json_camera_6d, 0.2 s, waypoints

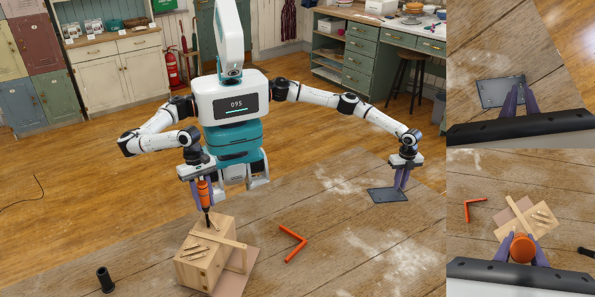R -62 199 1224, 20 93 32, -89 30 -33, 37. L 798 170 1567, 8 84 54, 100 -10 0, 18. Base. Camera 1854, -8 -83 -55
{"right": {"position": [-0.062, 0.199, 1.224], "rotation": [0.404, 0.216, -0.889, -0.893, 0.302, -0.333], "gripper": 0.037}, "left": {"position": [0.798, 0.170, 1.567], "rotation": [-0.054, -0.541, 0.839, 0.995, -0.095, 0.003], "gripper": 0.018}, "base": [0.000, 0.000, 0.000]}

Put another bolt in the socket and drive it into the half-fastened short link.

{"right": {"position": [-0.061, 0.204, 1.227], "rotation": [0.404, 0.221, -0.888, -0.894, 0.302, -0.332], "gripper": 0.000}, "left": {"position": [0.799, 0.185, 1.577], "rotation": [-0.054, -0.542, 0.838, 0.995, -0.095, 0.003], "gripper": 0.012}, "base": [0.000, 0.000, 0.000]}
